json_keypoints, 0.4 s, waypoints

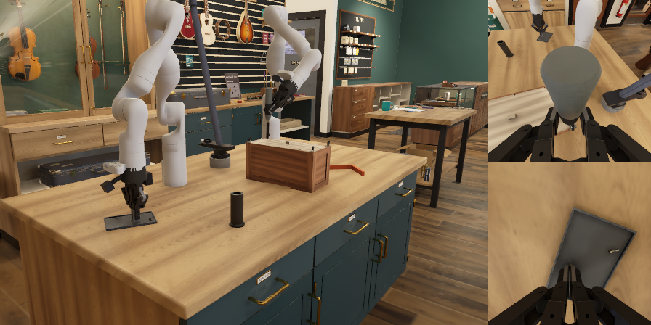R 282 -673 34, 1 -2 -100, -99 12 -1, 2. L 251 55 292, -23 -71 -66, -96 26 6, 30. Camera 1226 -1304 464, -62 75 -24, 77 64 1
{"right": {"points": [280.5, -671.6, 154.2, 292.3, -674.7, 34.4, 270.9, -672.0, 34.1]}, "left": {"points": [278.8, 140.3, 371.3, 226.7, 61.3, 293.4, 274.8, 48.2, 290.5]}}

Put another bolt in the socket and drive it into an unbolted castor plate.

{"right": {"points": [299.0, -649.2, 200.0, 307.8, -627.6, 81.8, 288.5, -632.8, 81.1]}, "left": {"points": [345.0, 105.9, 369.1, 282.0, 36.1, 293.9, 299.7, 31.5, 285.9]}}
